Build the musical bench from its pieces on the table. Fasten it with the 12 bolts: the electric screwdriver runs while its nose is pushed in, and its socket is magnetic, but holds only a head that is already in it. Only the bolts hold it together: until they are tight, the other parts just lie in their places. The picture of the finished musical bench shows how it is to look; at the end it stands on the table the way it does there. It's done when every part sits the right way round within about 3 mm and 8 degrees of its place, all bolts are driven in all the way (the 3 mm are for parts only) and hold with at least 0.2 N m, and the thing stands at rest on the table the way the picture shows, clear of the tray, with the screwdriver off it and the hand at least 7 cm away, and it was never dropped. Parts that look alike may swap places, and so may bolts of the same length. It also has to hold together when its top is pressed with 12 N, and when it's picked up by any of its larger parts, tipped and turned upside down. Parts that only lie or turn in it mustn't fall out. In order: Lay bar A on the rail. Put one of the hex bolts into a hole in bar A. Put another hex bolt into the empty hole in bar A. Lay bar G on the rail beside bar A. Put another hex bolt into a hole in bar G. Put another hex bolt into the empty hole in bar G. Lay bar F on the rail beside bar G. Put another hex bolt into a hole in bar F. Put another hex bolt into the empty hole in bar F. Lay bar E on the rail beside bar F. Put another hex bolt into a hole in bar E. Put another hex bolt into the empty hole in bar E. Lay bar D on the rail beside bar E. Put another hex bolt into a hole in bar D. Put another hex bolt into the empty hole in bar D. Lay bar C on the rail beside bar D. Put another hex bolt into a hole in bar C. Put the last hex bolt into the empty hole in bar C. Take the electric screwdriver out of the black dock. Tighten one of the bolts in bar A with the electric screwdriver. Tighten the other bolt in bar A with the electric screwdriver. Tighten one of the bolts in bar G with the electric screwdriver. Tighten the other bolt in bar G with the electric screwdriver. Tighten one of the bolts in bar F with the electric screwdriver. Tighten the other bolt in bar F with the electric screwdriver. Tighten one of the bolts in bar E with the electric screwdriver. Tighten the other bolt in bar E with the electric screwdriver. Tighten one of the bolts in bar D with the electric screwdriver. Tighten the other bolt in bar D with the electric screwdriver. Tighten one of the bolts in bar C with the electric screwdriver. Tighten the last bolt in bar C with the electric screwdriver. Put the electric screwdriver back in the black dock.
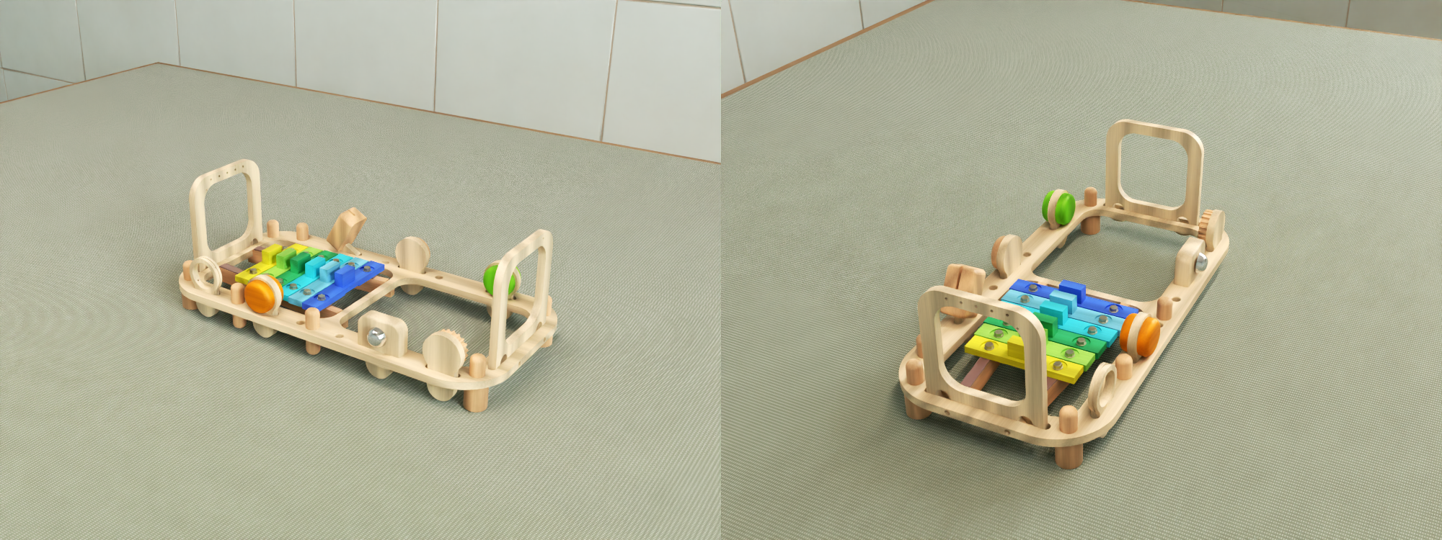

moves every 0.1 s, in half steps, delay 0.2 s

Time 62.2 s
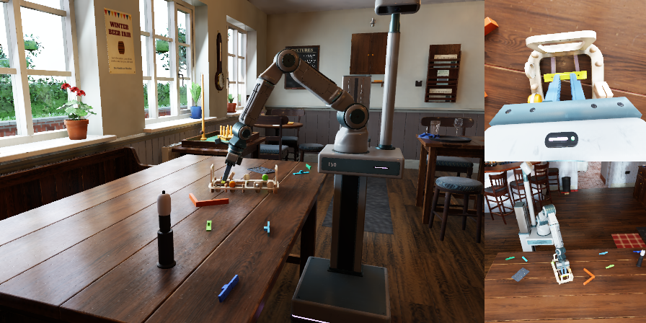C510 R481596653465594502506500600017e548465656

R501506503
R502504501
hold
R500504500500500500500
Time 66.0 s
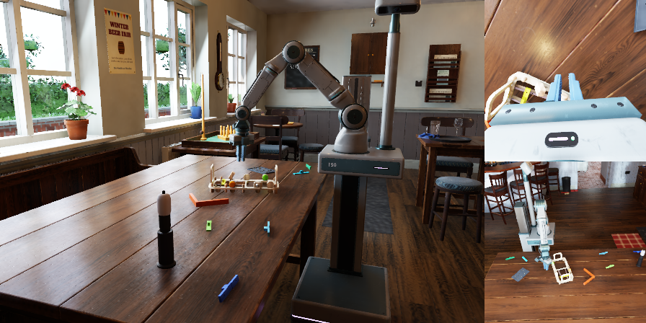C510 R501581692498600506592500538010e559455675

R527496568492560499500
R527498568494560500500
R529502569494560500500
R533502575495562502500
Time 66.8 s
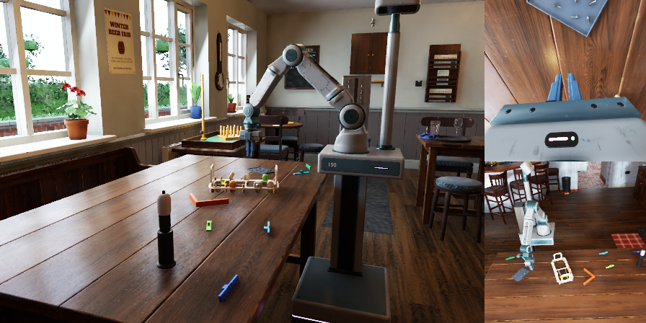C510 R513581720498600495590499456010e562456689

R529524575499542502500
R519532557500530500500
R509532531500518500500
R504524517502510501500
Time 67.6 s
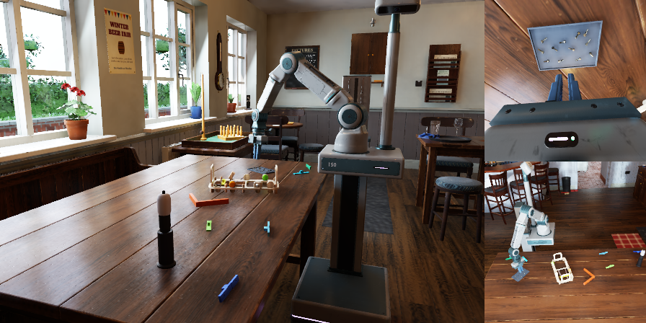C510 R521590742494600495560499420010e561463700

hold
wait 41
R503500499500498500500
R509504493499494502500
R517506485496486505500
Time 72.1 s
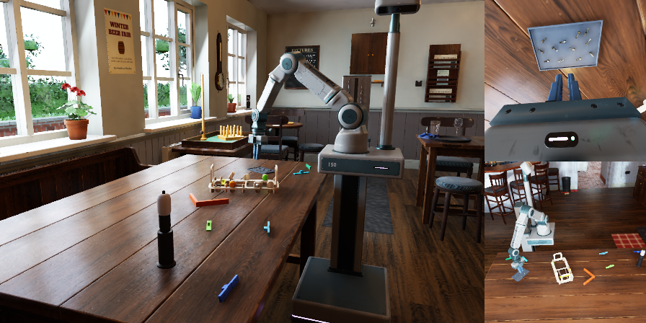C510 R521590742494600495560499420010e561463701

R523508474493474508500
R527510470489462511500
R529510468487456512500
R530508471485454511500
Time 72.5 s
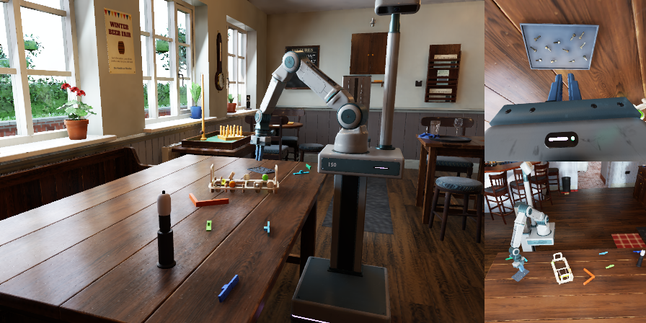C510 R525591737491599489574499432010e567461706

R530510473486454509500
R529514475486458508500
R523518479487464506500
R517518483488472504500
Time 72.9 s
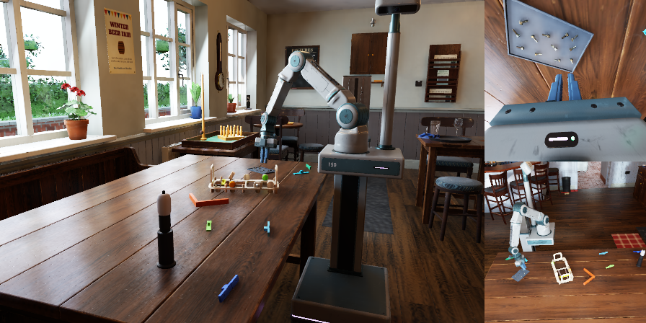C510 R531593732489597477590500457010e573461713

R510516491493482502500
R506514496496490500500
R503508499
hold
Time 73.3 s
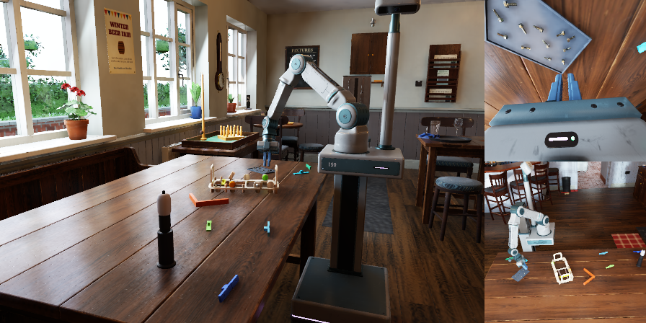C510 R534597729492595469597499474010e575465719

hold
hold
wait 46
R499502502495498502500
R500504504488496504500
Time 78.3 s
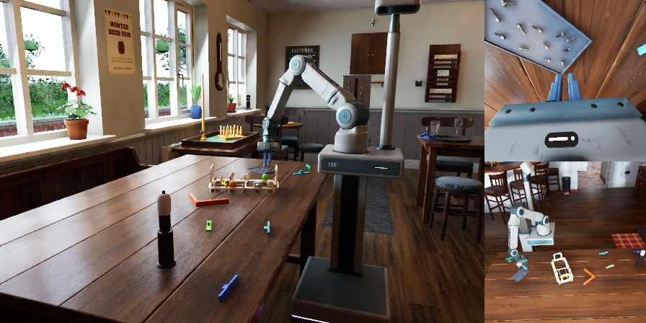C510 R535598729492594468597499475010e575466720

R502506507479496505500
R502506507469494507500
R502506507464494510500
R502504507462494509500
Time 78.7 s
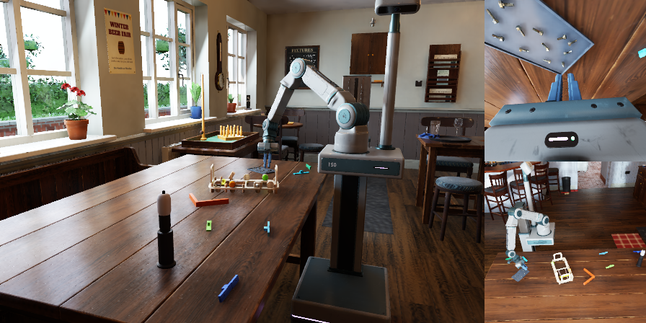C510 R535598729491590457597499477010e577469724

R502504505463492507500
R502506505466492506500
R500508504470494506500
R501508503477496504500
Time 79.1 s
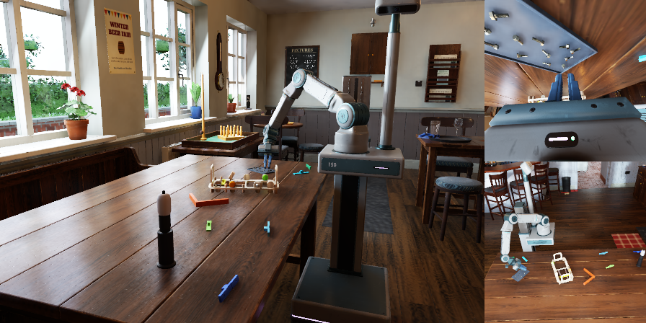C510 R535599731489574434599499483010e581482736

R501506503484498502500
R500504500491500501500
R500506500496500500500
R500508500
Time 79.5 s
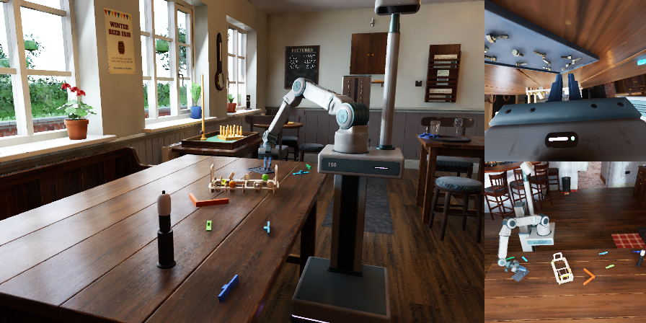C510 R535600731489563423599500486010e582493742

R500510500
R501510498
R501508498
R500506500
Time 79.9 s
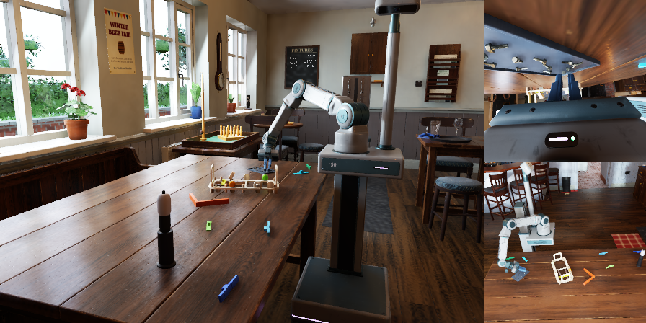C510 R535602731489562422599500486010e582496742

hold
R498502499
R498502499500500500497
hold
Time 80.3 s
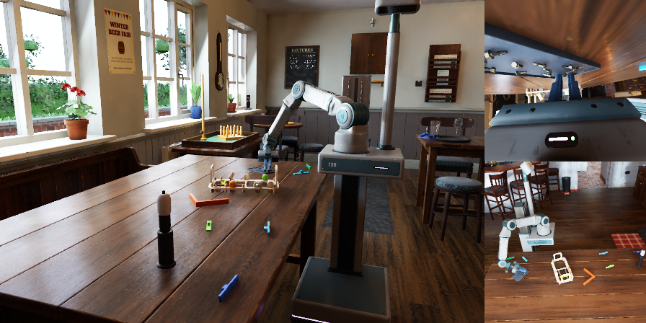C510 R535603731489562422599499486010e582497743

R500500500500500500505
R500500500502500501505
hold
R500500500500500500500
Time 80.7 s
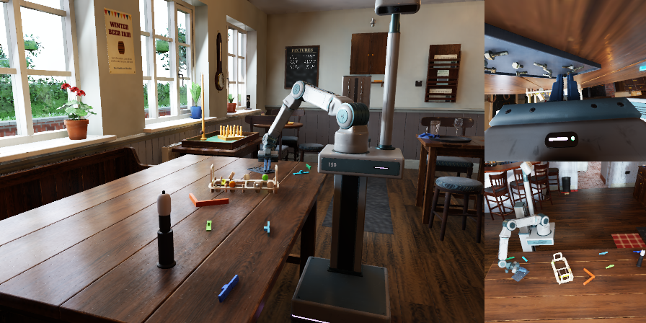C510 R535603731489562422599500486007e582497743

hold
hold
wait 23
R500488500
R498470499500498500500
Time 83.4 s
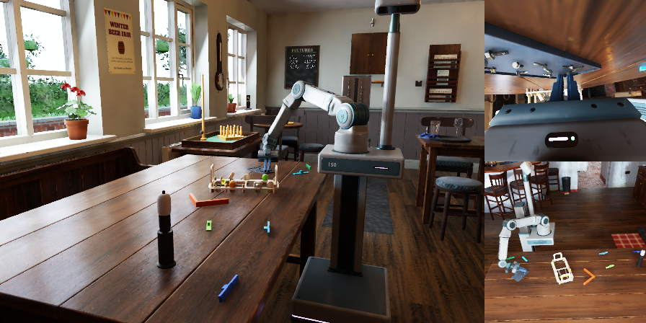C510 R535603731489562422599500486006e582497743

R494444493503488499500
R489422485507478498500e477438461
R476418467517470500500
R464426448525464501500
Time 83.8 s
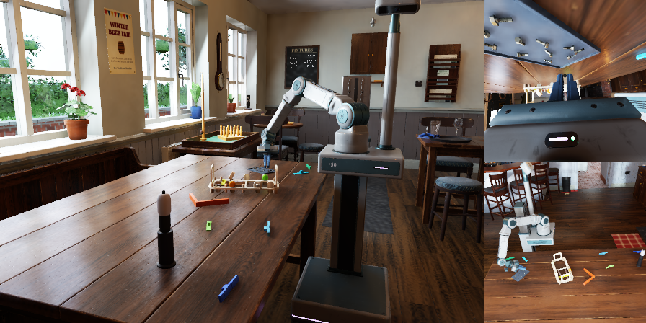C510 R534592730495564423600500494006e580488738

R456444436535460503500
R451460432543460506500
R453472433548460510500
R461482435550460515500
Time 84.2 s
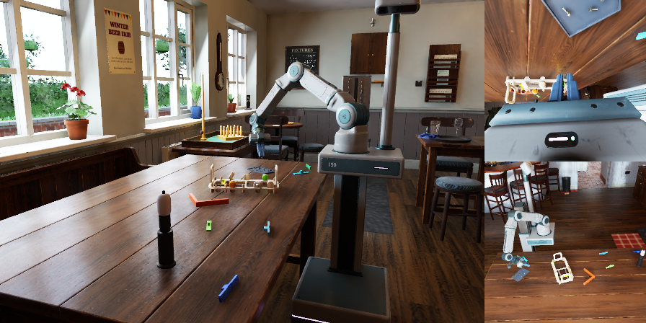C510 R527581720511579439598500518006e574474726

R465486435549462519500
R465488435547462522500
R461492435544460525500
R461498435540460528500
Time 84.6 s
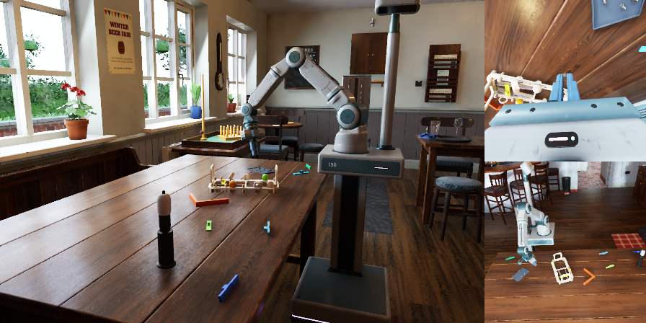C510 R517577705512597479587500548006e568456699

R457500434536458529500
R453500428532454529500
R448502424527450530500
R445504421522448532500
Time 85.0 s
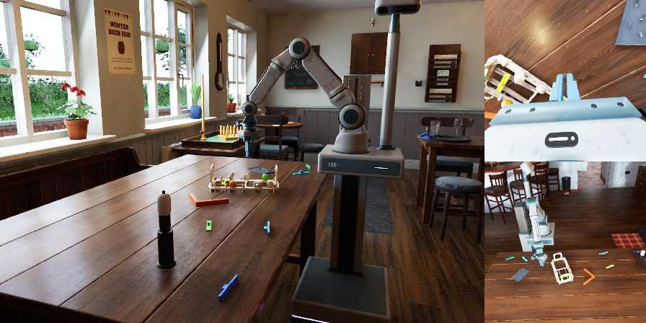C510 R508578691493600507568500574006e567449680

R443508416517448532500
R438512410514448531500
R440522412510452525500
R443532420505456519500
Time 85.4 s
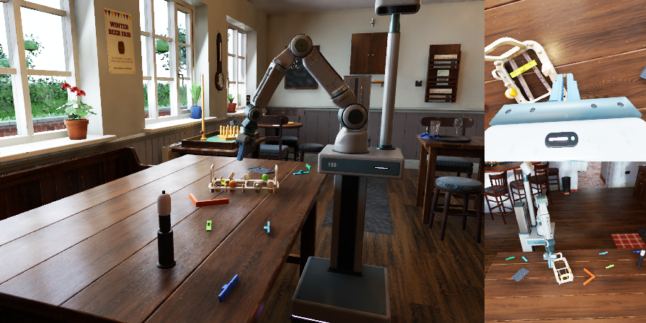C510 R495579673466593513535500594006e563450662

R454540441504466512500
R469544464502476507500
R482538485499486504500
R493528495499492502500
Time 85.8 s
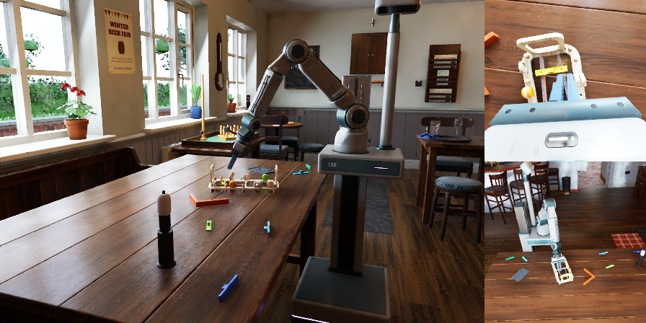C510 R485587660455589505509499600006e556457652

R498514499
hold
hold
hold
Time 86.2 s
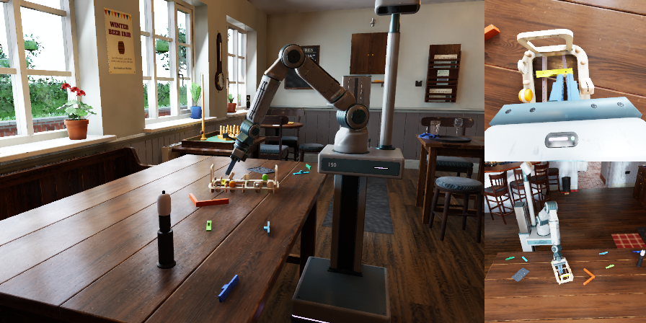C510 R484591659454589503506499600006e553460651

hold
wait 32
R497502501
R496506500
R493512502
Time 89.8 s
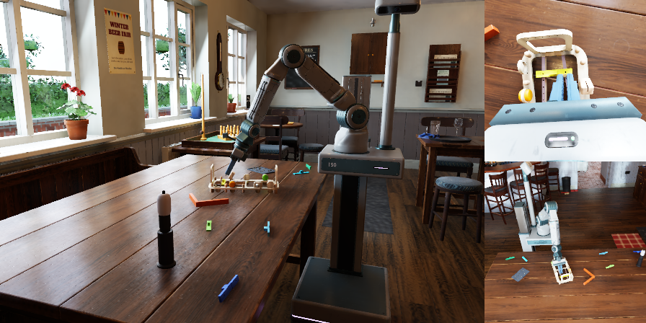C510 R484591659454589503506499600006e553460651

R491514501
R494514500
R496510499
R498506499
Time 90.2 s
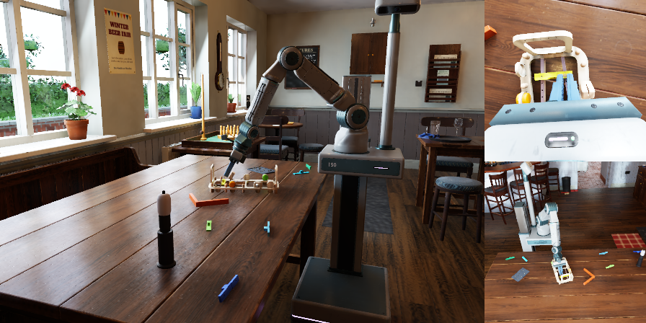C510 R482594659454589503506500600006e551463651

R500506500
R502508501
R503508499
R503506499
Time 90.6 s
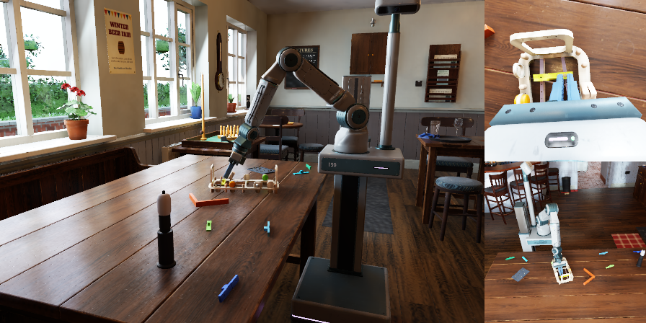C510 R482595659454589503506499600006e550464650

R500504500
hold
R499502502
R501502503
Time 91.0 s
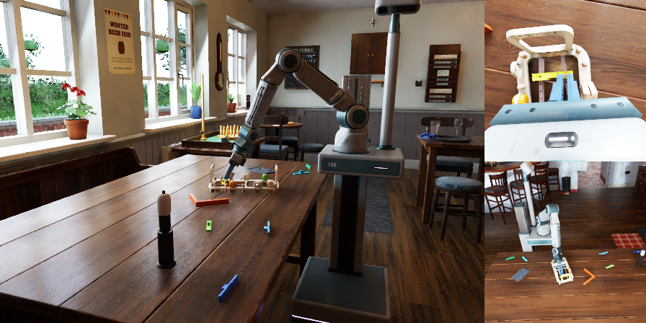C510 R482596659454589503506499600006e550465649

R500500504
R499500504
R497500501
R499502497
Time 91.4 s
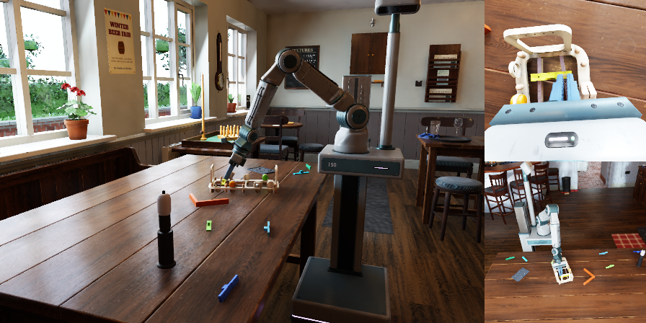C510 R482597660454589503506499600006e550465650

R500502496
R501502496
R503500499
R504500501
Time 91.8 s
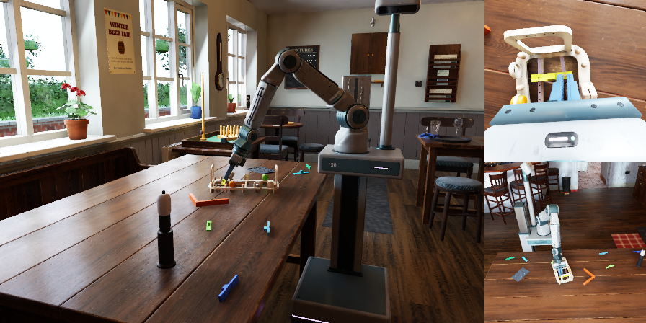C510 R482597660454589503506499600006e549465649

R499500502
hold
R498502499
hold
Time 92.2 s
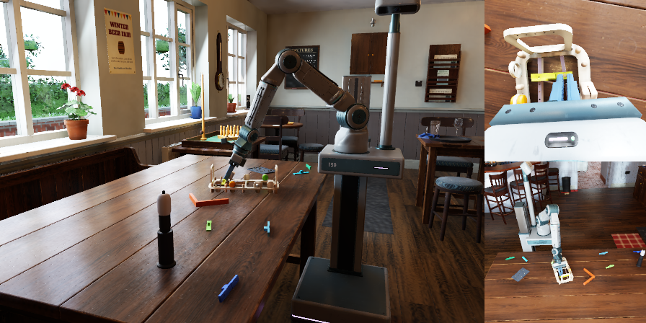C510 R482597660454589503506499600006e549465649

hold
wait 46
R500502500
hold
R499502502
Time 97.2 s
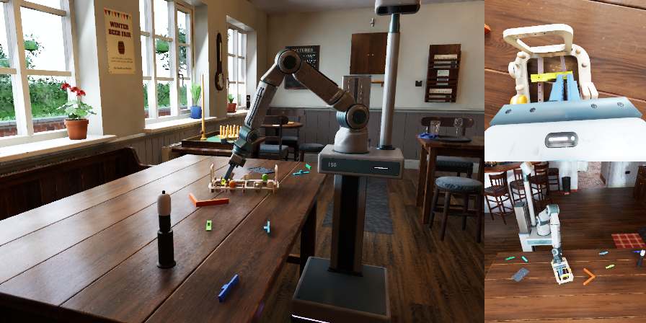C510 R482597660454589503506499600006e549466649

R499502502500500500515
R500502500500500500505
hold
hold
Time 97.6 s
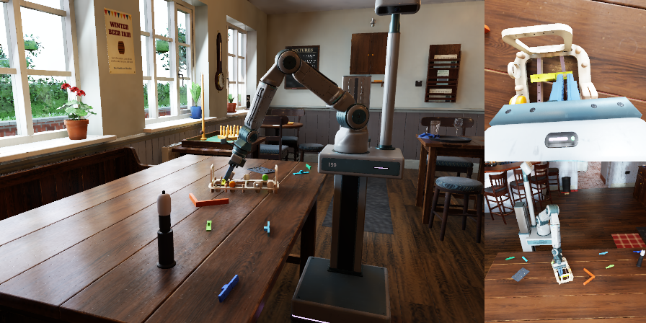C510 R482598660454589503506500600006e549466649

hold
hold
R502492501
R504476500500502500500
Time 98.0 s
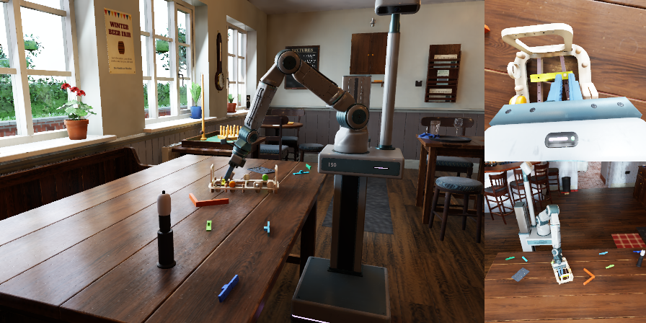C510 R482598660454589503506499600011e549466649

R512458509501506498500
R525440525499514497500
R537438549498524495500
R543450572497532490500
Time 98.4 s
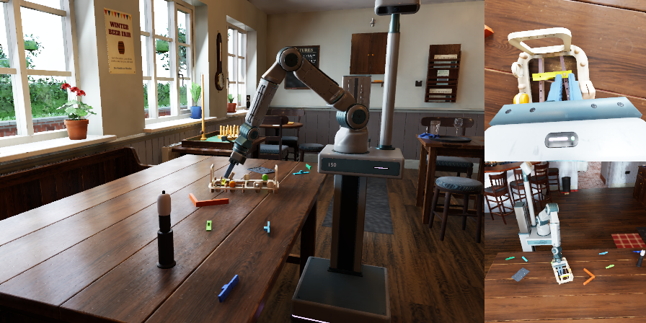C510 R483592661455589505509499600011e554459652

R544468586496538483504
R544480592494542476500e522480588
R543486594489544472500
R542488591484546470500
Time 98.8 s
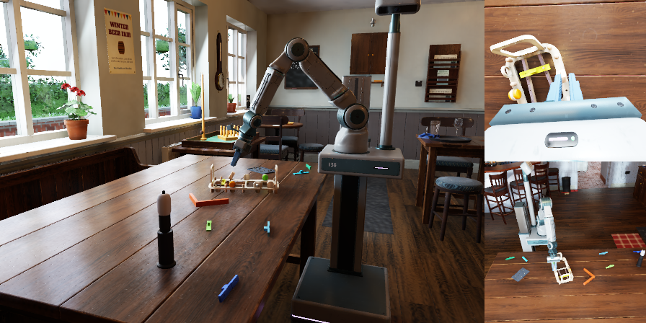C510 R493582677465593513533500594015e561452667

R543490594481548471500e515510589
R543492589478548472500
R543496588476548474503
R543500594474550477500
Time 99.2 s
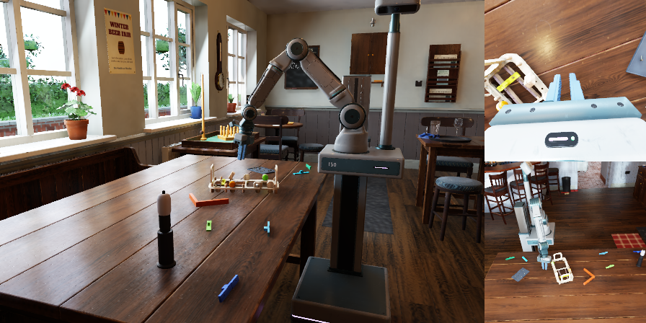C510 R503580696489599509563500577015e565453686

R542502596475550482495
R541504593478548485500
R538506590479544488500
R536508589478544491500
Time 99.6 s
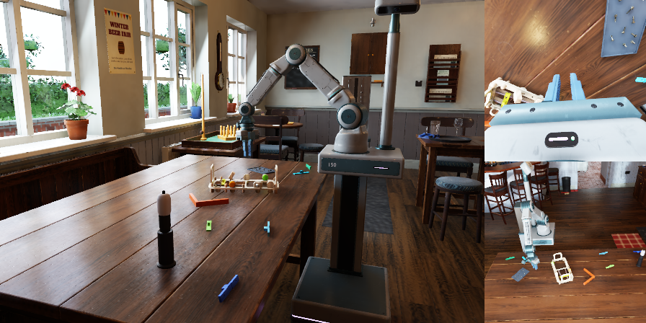C510 R512579715505599491587500549013e568458703

R536512589479542494500
R539520588482540495500
R537534583486536497500
R532550572490530498500
